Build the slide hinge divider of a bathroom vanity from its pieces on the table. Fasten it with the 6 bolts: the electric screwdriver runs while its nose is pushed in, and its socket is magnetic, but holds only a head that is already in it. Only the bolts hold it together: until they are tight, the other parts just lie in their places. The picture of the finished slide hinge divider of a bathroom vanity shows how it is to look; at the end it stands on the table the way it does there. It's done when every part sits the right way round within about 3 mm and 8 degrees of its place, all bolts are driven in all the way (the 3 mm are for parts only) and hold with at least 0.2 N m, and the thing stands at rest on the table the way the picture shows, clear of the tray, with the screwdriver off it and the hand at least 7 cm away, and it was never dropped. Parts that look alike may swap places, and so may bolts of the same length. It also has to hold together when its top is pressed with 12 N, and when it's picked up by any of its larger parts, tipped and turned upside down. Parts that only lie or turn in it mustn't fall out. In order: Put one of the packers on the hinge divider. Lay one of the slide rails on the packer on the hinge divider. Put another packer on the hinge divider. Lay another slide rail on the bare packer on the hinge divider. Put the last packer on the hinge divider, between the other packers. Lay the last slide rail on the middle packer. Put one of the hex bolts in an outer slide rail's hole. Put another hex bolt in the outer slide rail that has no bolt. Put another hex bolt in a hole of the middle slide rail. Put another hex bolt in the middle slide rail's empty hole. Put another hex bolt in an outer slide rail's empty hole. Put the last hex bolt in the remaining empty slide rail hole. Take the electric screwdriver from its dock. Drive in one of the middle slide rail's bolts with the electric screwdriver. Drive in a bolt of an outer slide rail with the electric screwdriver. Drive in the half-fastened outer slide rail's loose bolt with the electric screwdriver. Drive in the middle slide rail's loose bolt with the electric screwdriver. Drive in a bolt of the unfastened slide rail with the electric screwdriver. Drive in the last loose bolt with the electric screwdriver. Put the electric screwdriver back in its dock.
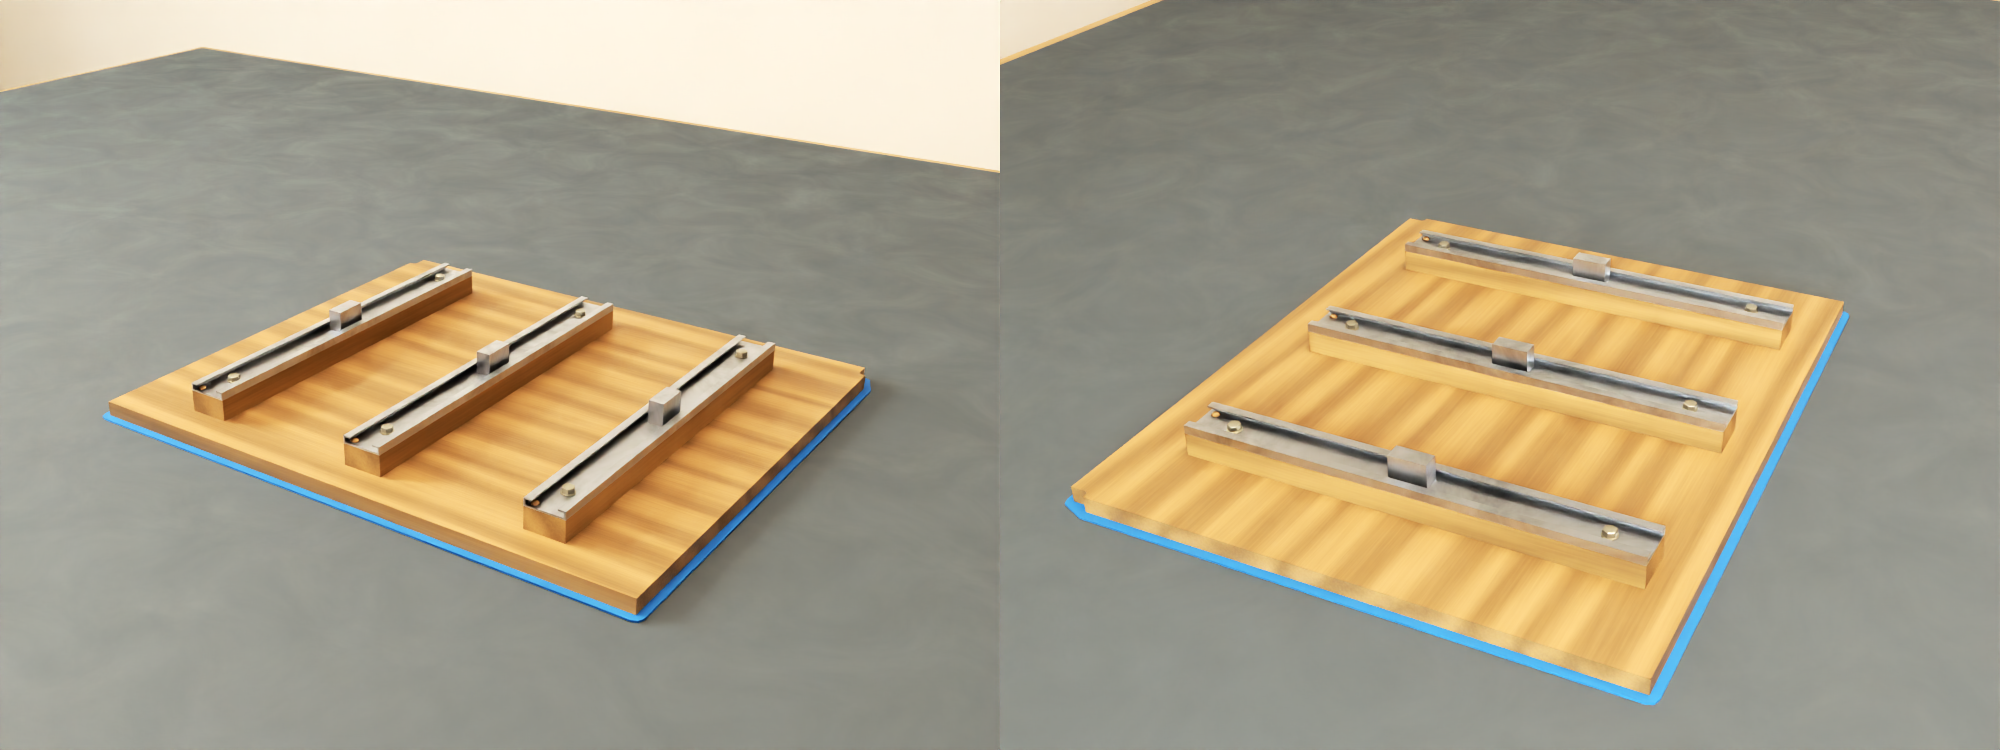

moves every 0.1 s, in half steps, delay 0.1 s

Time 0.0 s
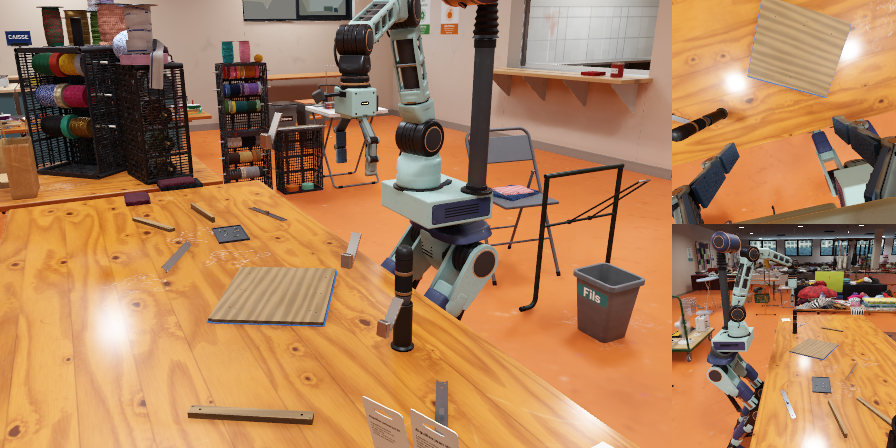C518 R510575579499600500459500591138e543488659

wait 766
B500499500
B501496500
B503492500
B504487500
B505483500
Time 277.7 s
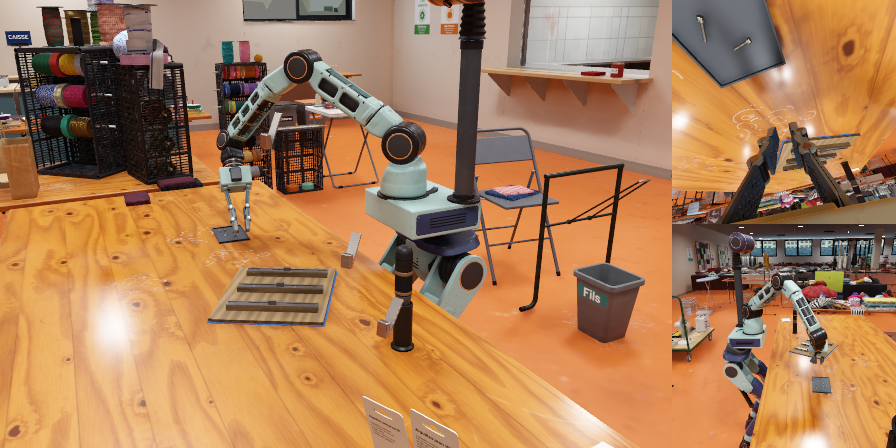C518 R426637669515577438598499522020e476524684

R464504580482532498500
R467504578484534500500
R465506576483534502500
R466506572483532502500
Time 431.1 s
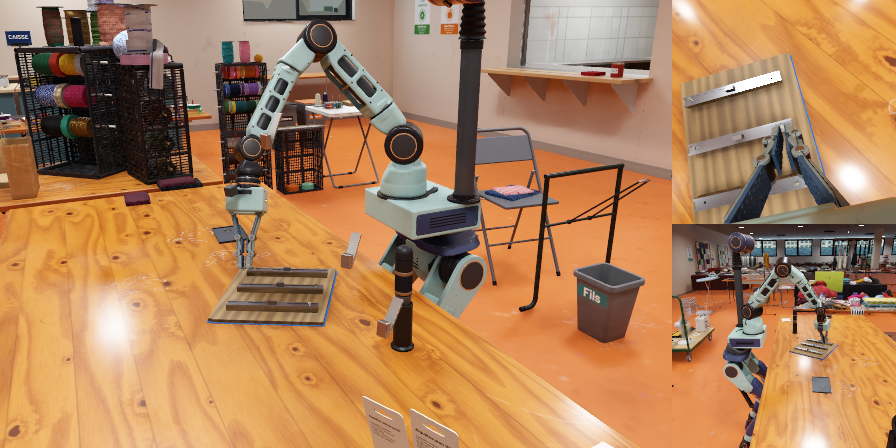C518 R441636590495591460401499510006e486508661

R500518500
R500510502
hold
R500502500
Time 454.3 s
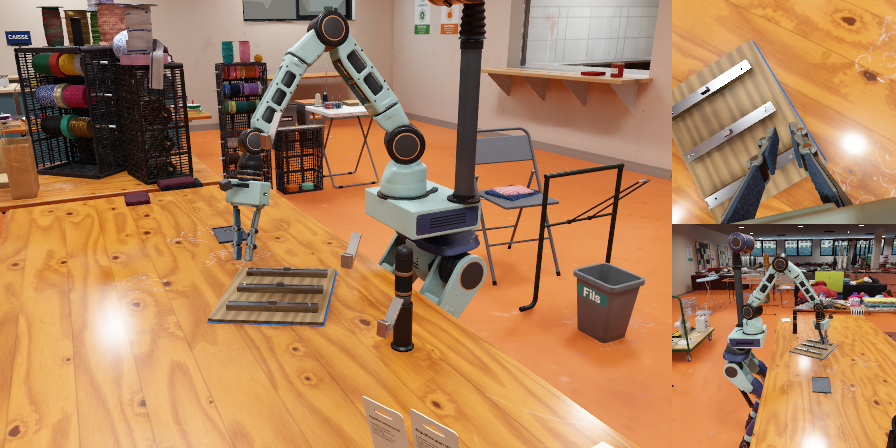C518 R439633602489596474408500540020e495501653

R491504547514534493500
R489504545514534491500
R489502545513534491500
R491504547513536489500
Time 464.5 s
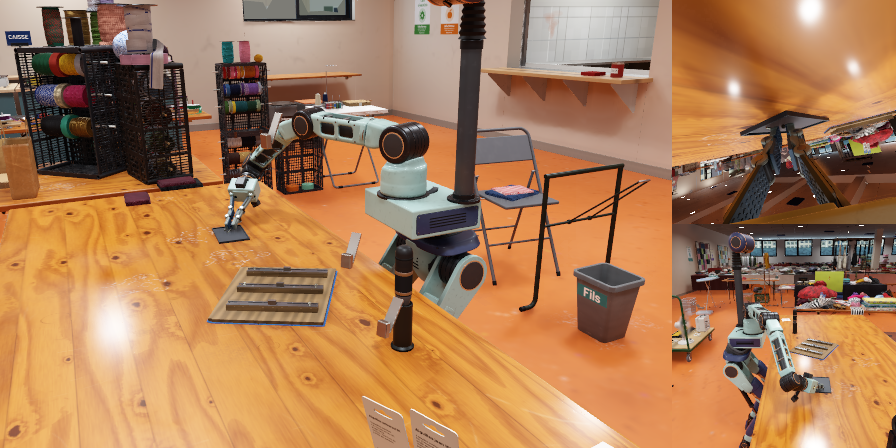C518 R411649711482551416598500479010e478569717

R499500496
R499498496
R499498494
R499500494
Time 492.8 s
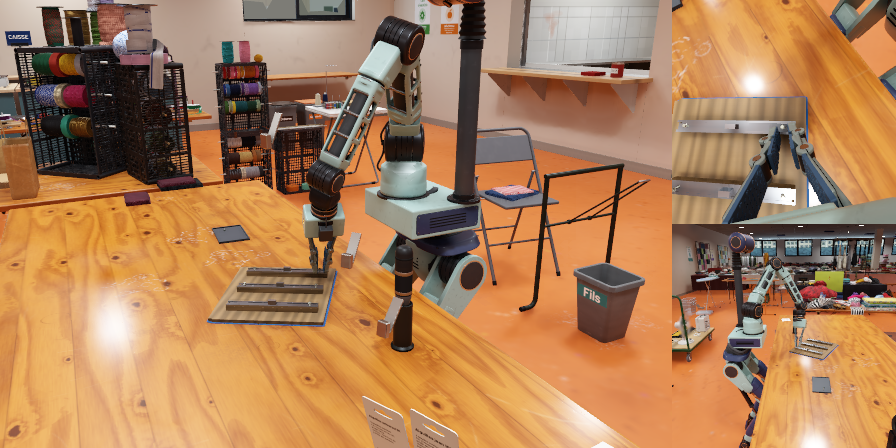C518 R487643603492591541599501517015e535506600

R500496500
R500490500
R498480500
R496468499500498500500
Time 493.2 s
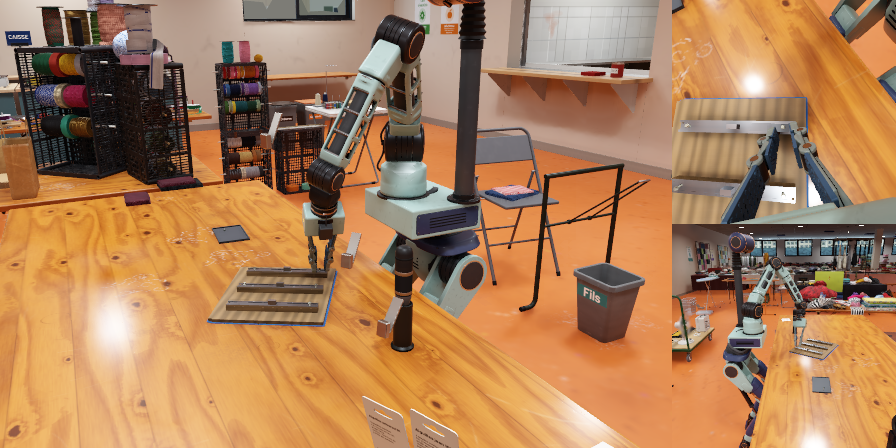C518 R487642603492591541599501517020e536506600

R489464502498492500500
R481466504496488499500
R468474505494484499500
R460482505490478498500
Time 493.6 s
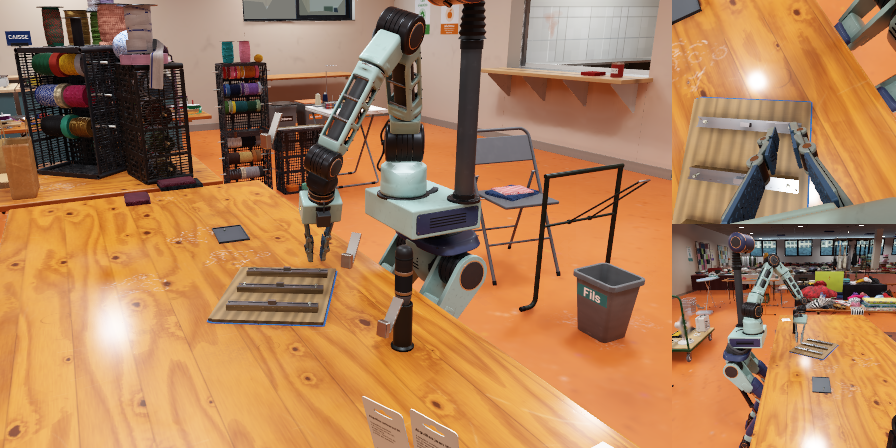C518 R484634603490592538597501523020e537501606

R451492507488472497500
R445498507489470495500
R441502506489468495500
R437504507487466495500
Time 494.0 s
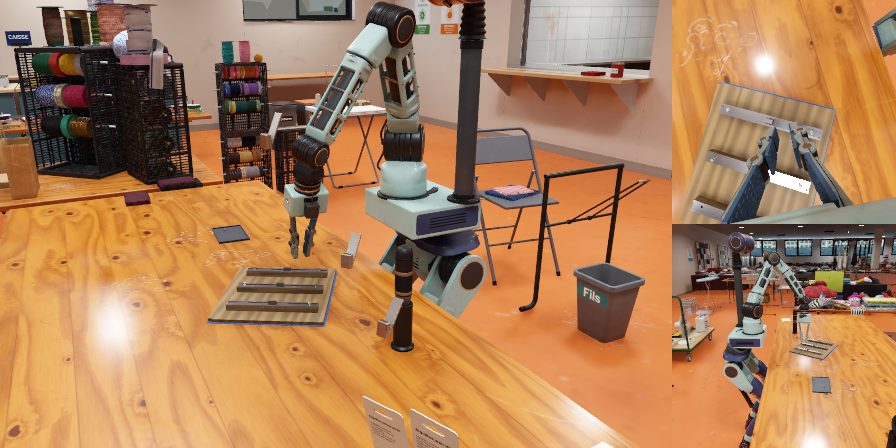C518 R473633604486595528590501543020e531498613

R438502508487466493500
R440502508488466491500
R440502508488466491500
R438502510488466491500
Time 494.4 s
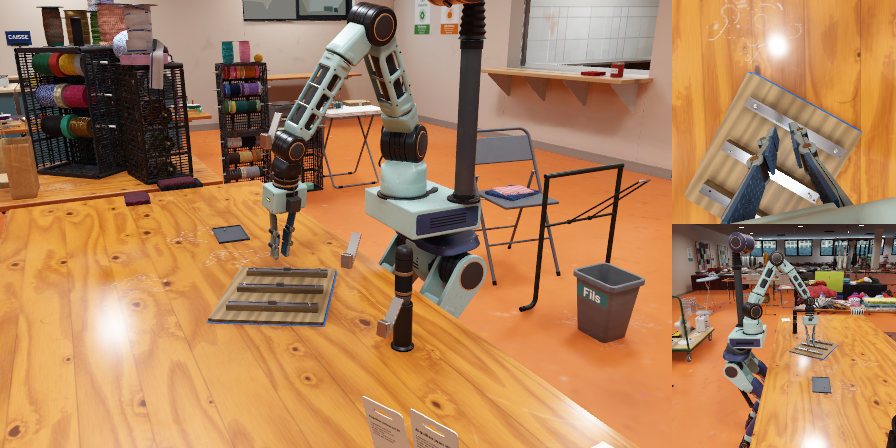C518 R460634606487598515577500564020e521497619

R438500510488466489500
R440500508490466489500
R440502508490466489500
R440504508491466487500
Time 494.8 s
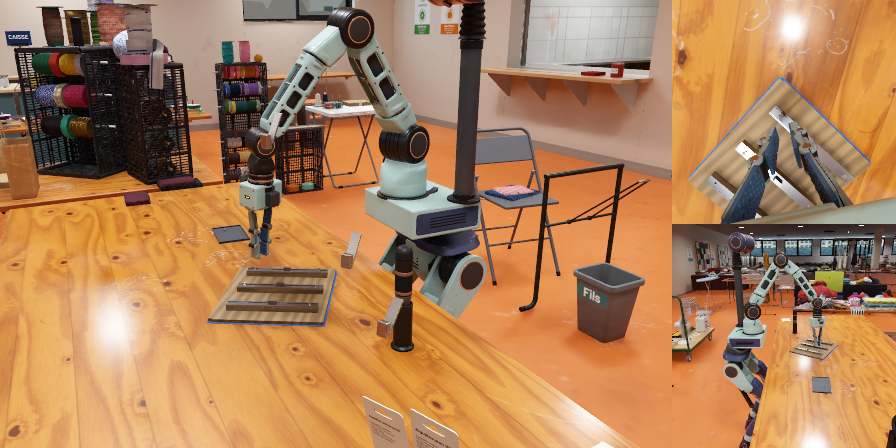C518 R446634608492600505558500582020e508499626

R440504510493466488500
R440502510493466488500
R440500510495464486500
R440502510495466486500
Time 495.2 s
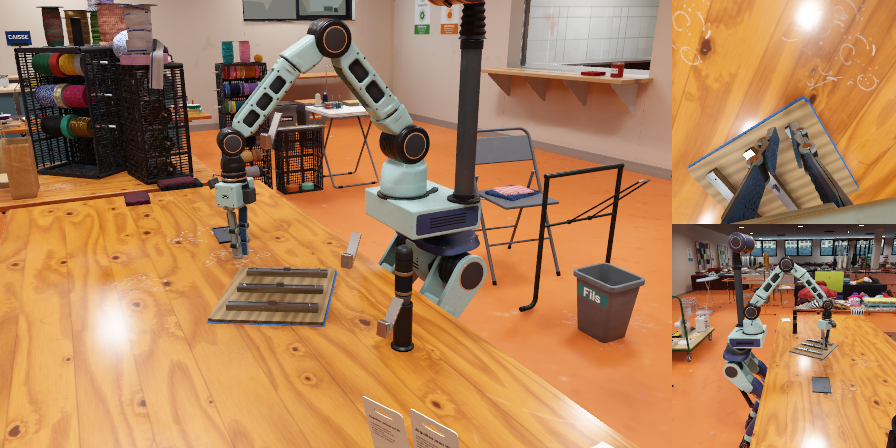C518 R433634610502600499535500594020e495505632

R440504508495466486500
R440504510497466487500
R444504511499466487500
R447504514499466485500
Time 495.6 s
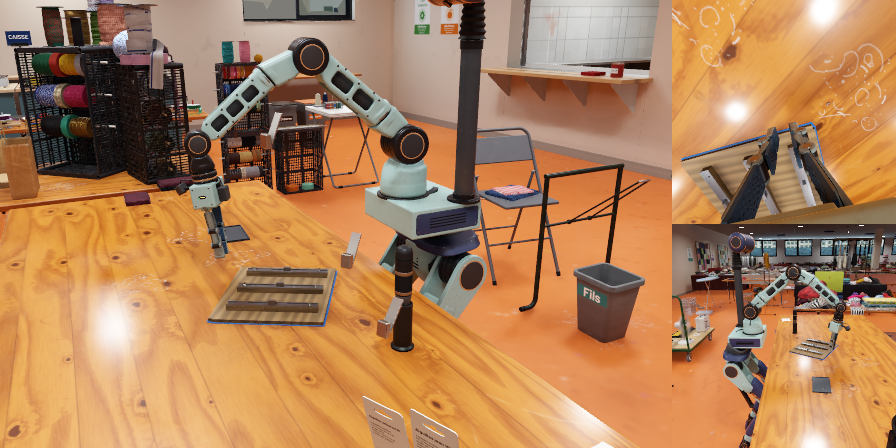C518 R420635613513599498510500600020e482515635

R454502520499466485500
R461502526501468486500
R468502531503468488500
R475504535503466488500
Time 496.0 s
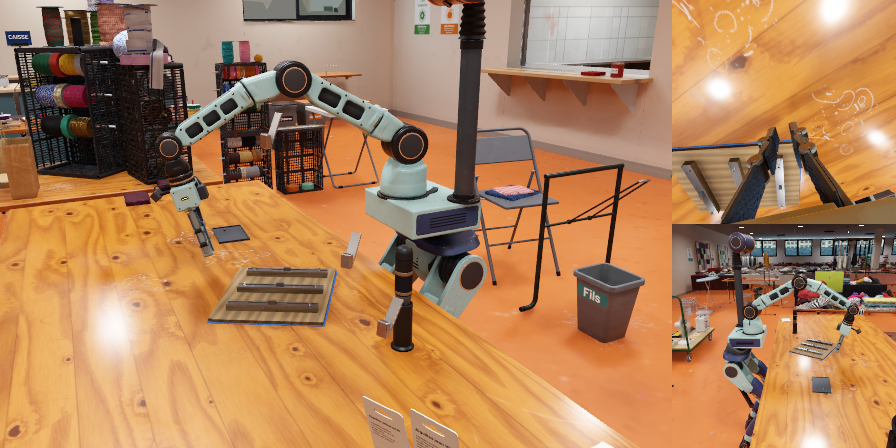C518 R411635617525597504484500599020e471529637

R481504543503466486500
R484504550505466487500
R491504553507466487500
R498502559507466487500
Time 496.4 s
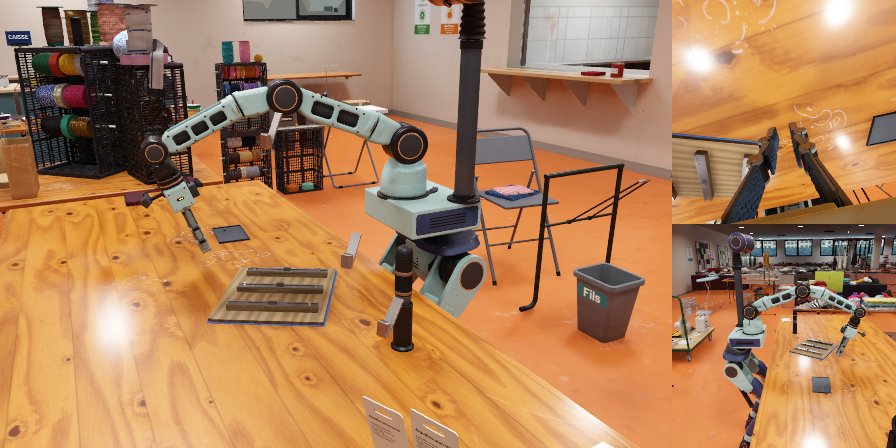C518 R407636627532594514459501591020e465540638

R500504566507466487500
R502504568509466488500
R501502562511466488500
R502498560511466490500
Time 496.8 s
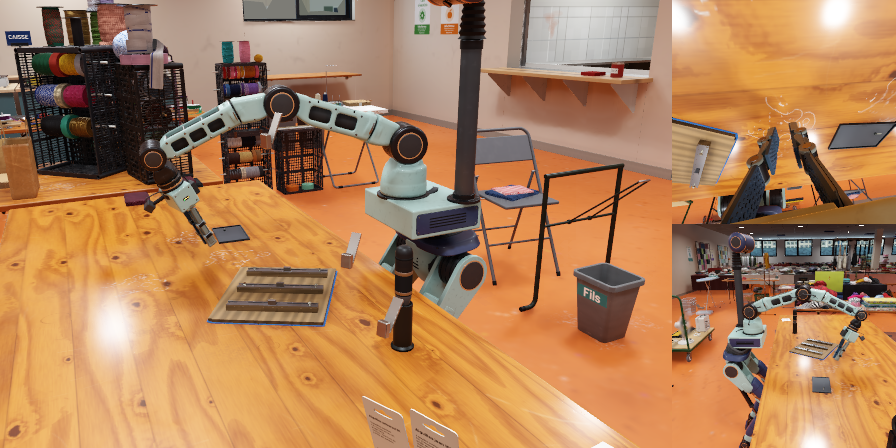C518 R407637641535589528438501578020e463545640

R502500560511466490500
R501502562513466491500
R499504562513466491500
R499504564514466493500
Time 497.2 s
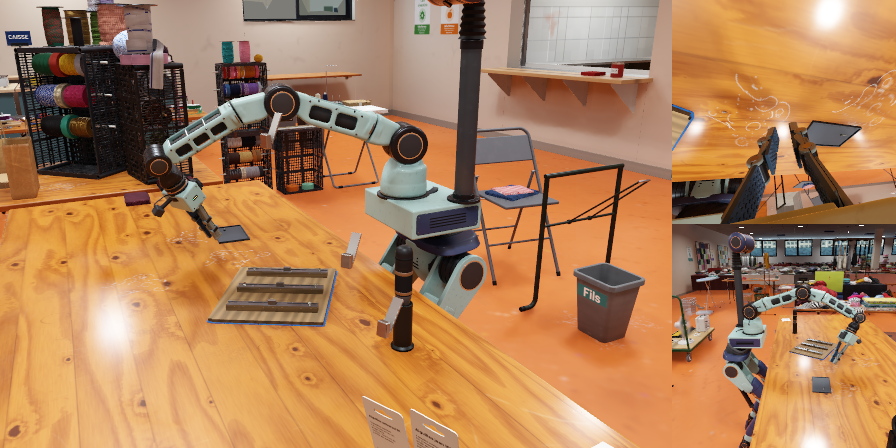C518 R408637655533584544420500559020e463544640

R499502562514466495500
R502500560514466495500
R501500562514466495500
R501502564515466496500
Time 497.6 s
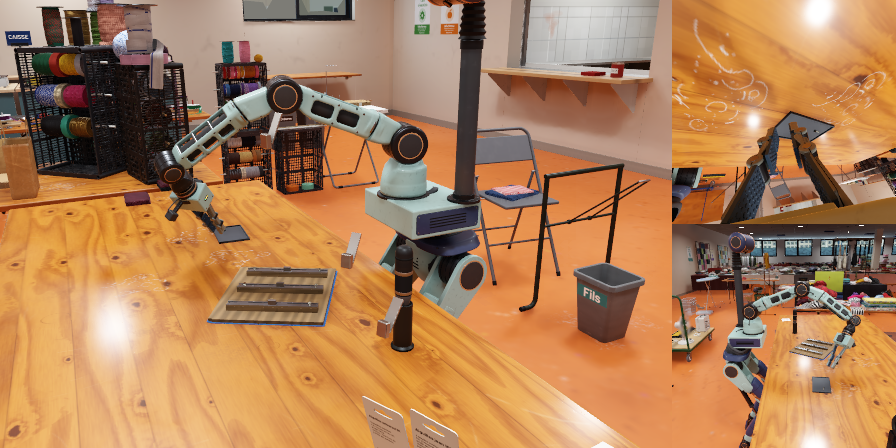C518 R408637669523577559407500537020e465539639

R499502562515466496500
R500502560515466497500
R499502562515466499500
R499500562515466499500
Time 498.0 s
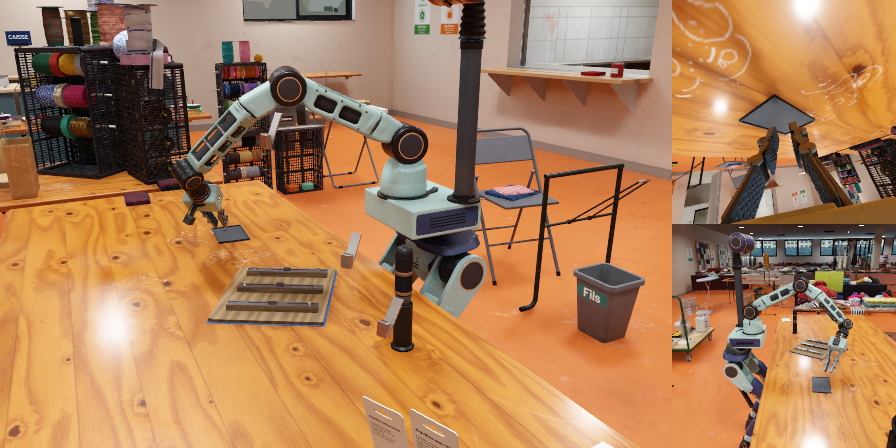C518 R408638682509570571401500512020e468534638

R500502560515468499500
R499506553512470501500
R500514543510476502500
R498518534508480502500
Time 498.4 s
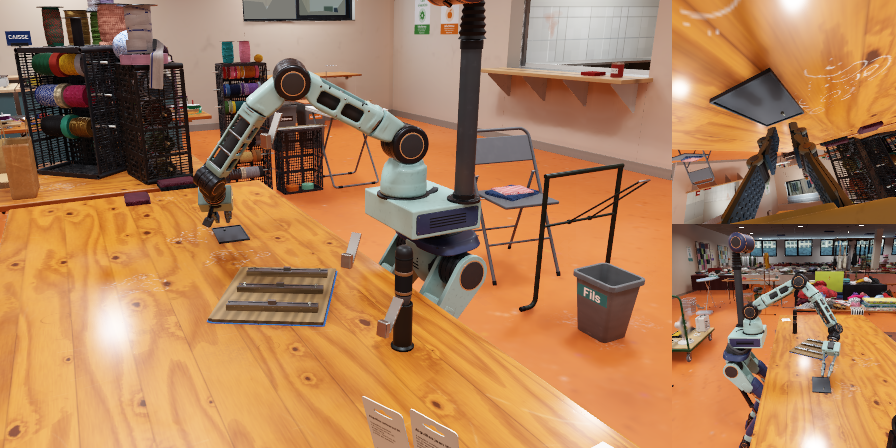C518 R408639695491562578401500489020e471529636

R498520524506486501500
R501520515504492501500
R501516506
R500510502
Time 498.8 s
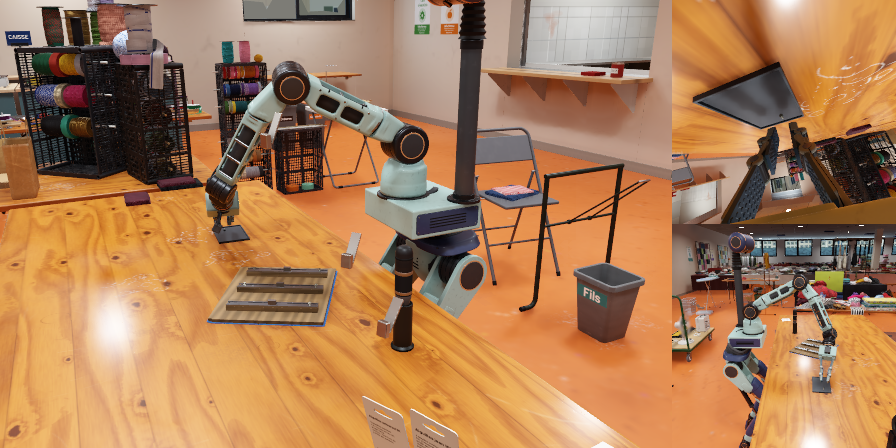C518 R408643700484559579402500480020e470531634

R500504500
hold
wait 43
R500502500500500500492
R500504502
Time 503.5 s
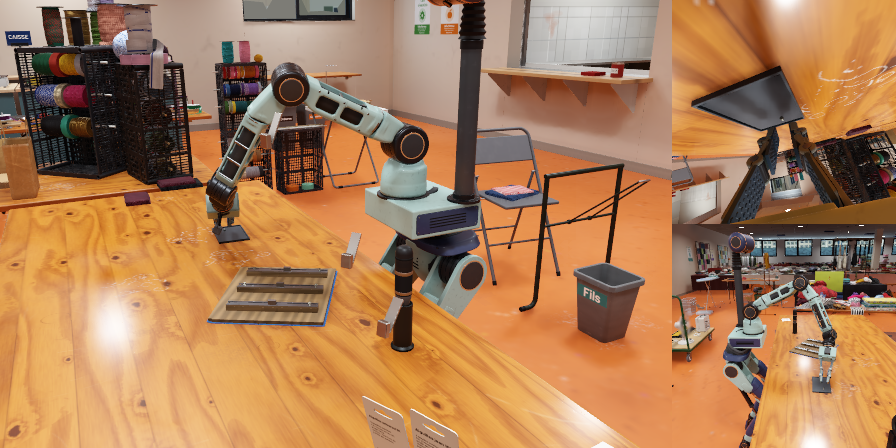C518 R408644700484559579402500480020e470532634

R499508506
R497512514502500500500
R496514516
R495514513
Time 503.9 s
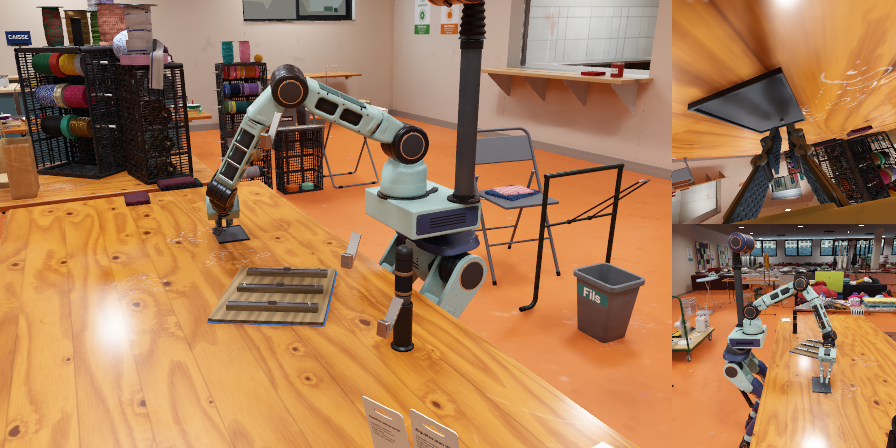C518 R408646701484559579402500480012e469534634

R498514510
R499512504
R500508500
hold
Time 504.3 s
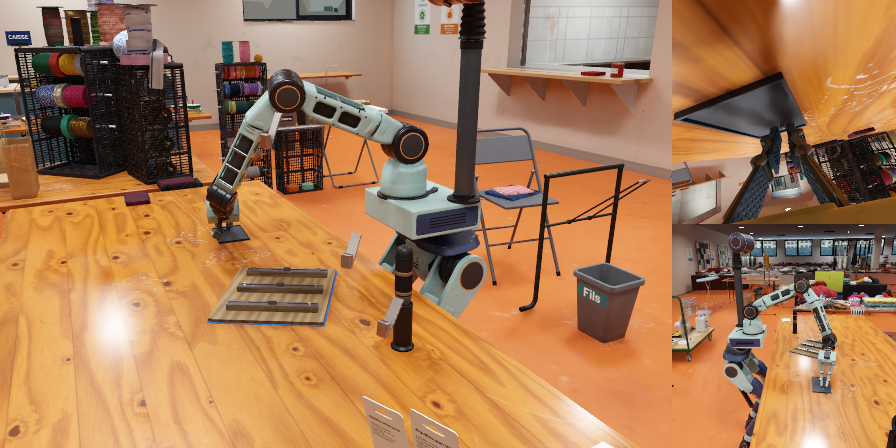C518 R407649703484559579402500480012e467537634

R502504500
hold
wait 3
R502504500500500500495
hold
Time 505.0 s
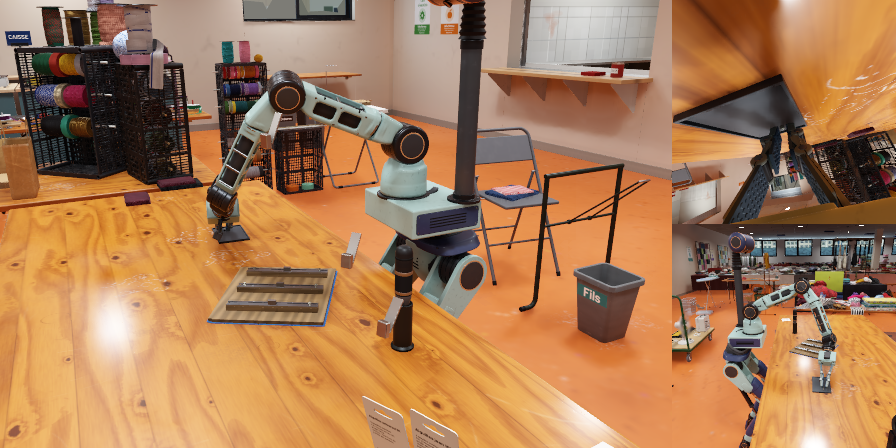C518 R407649703483558580402499480012e467537634

hold
R500498498
hold
R500502500500500500497
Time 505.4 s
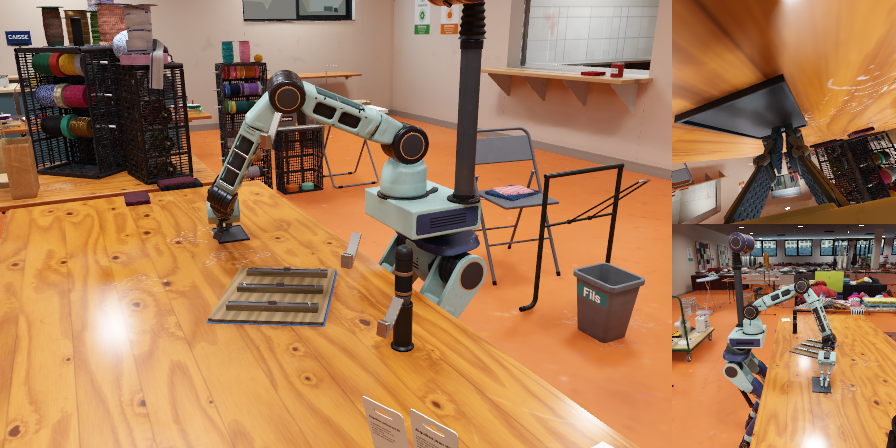C518 R407649703483558580402499480006e467537634

R500504500
hold
hold
hold
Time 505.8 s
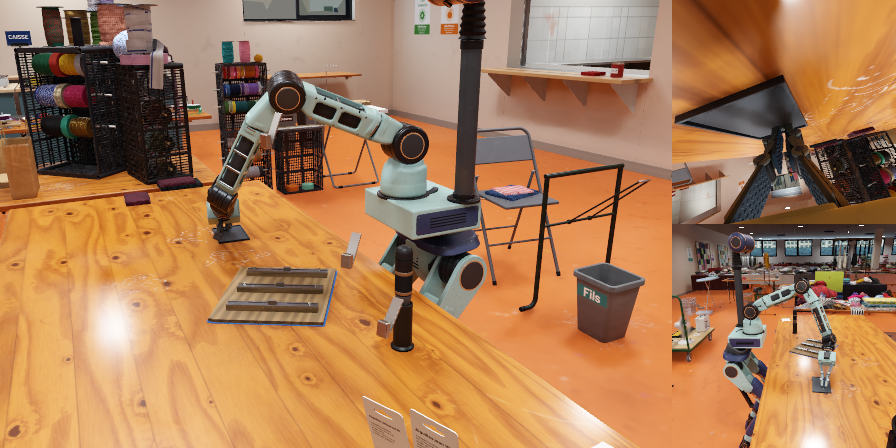C518 R407649703483558580402499480006e467537633

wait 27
R500500500
R500494500
R500484498
R501472496498500500500
R503466488496500499500
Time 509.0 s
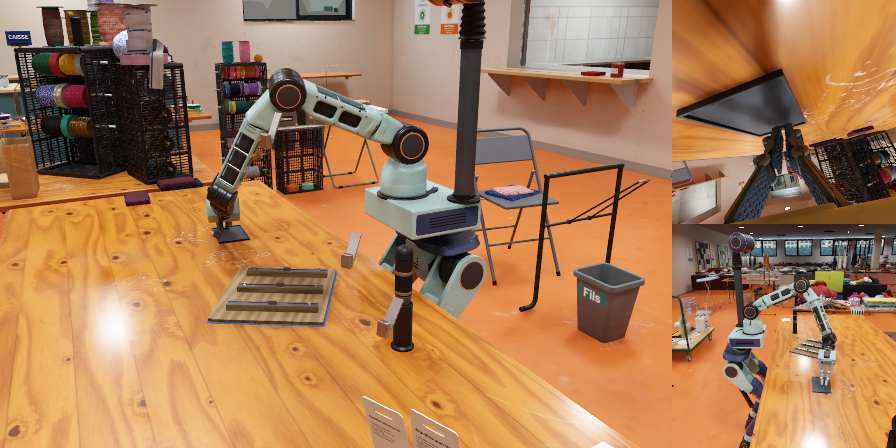C518 R408647703483558579402499480006e468536634

R506464475492502498500
R510468457486504497500
R517476440481504495500
R522482425477506494500
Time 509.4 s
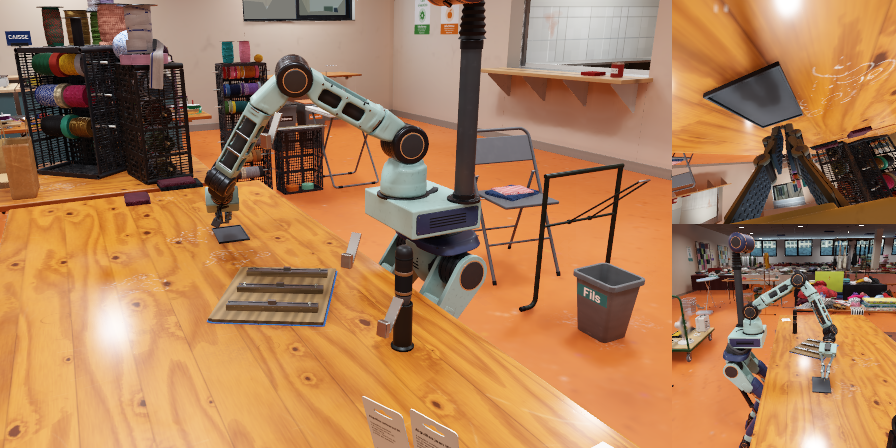C518 R409640696485565575402499481006e472527636

R523488407472506495500
R522494394468506494500
R522496392468508494500
R522496392466508494500
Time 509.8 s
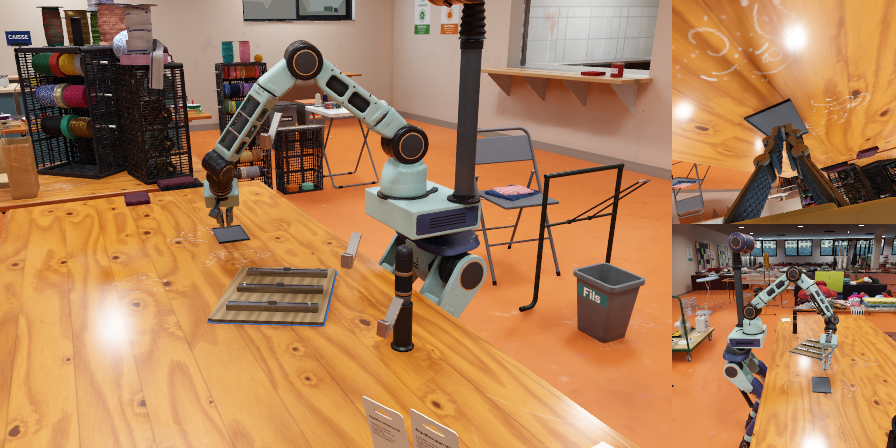C518 R414637675490579560401499485006e479518639

R525498389466508494500
R527498387466508494500
R527500389466508496500
R527498389466508496500
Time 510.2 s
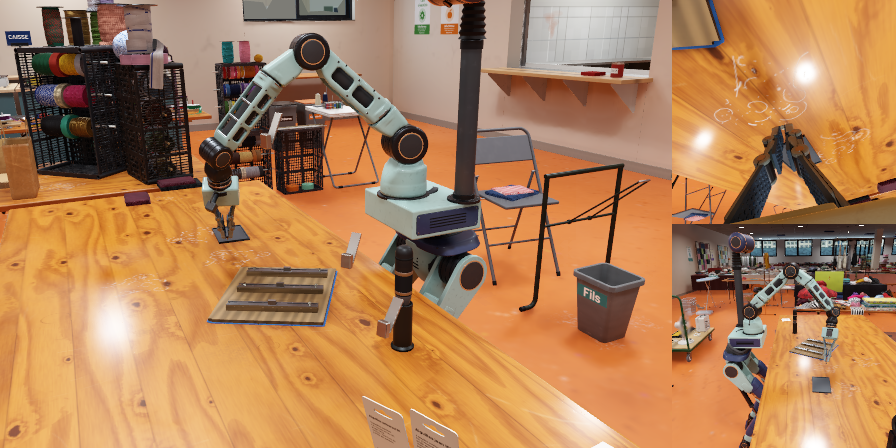C518 R419637651496592540400500491006e482513641

R527498389466506496500
R525498389464506497500
R525498389466508498500
R525498389466508498500
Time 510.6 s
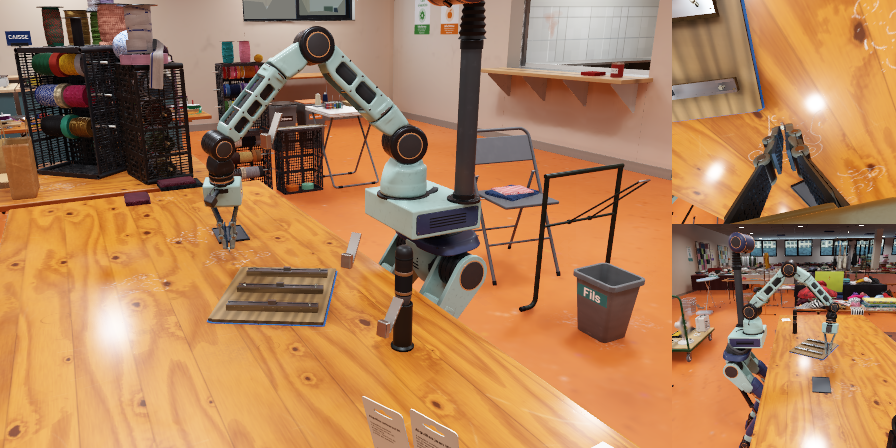C518 R425636627499599516400499496006e485510644

R524496391466508498500
R525494395465508500500
R523494395465506500500
R523494395465506500500
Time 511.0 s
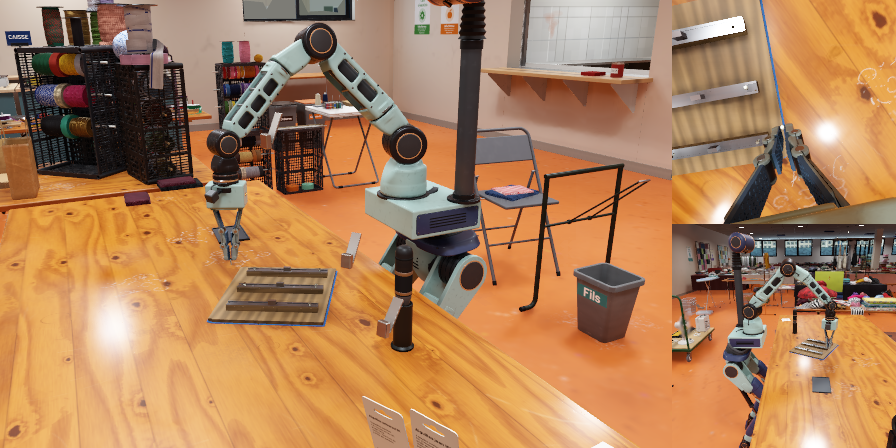C518 R430635603499600491400499501006e486508645

R526496393465508500500
R526496393465508500500
R524498399467506500500
R519500412471506501500
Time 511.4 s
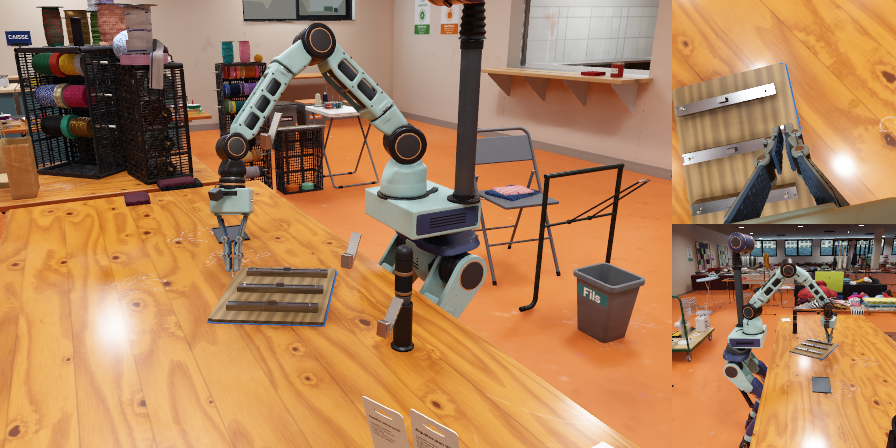C518 R436633580498595467400500506006e485509647

R515508431477504501500
R513516448481504502500
R509522463487502501500
R507524479492502500500
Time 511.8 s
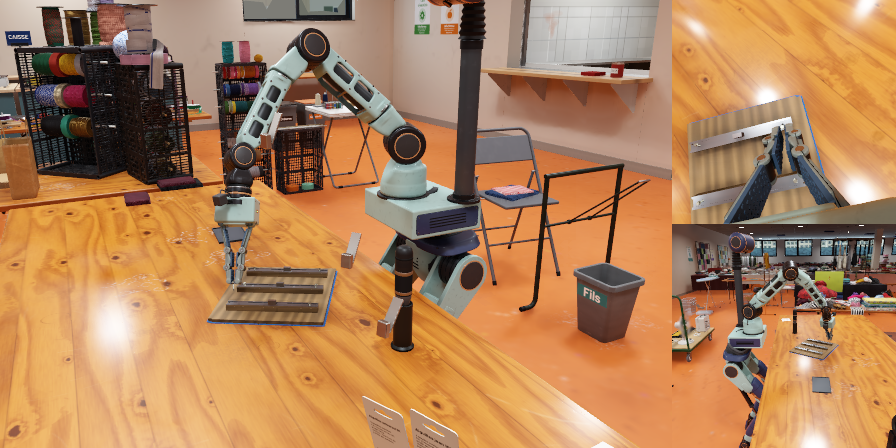C518 R439636566496588454400500509006e481512648

R502526490
R500522500
R500514500
R500508500
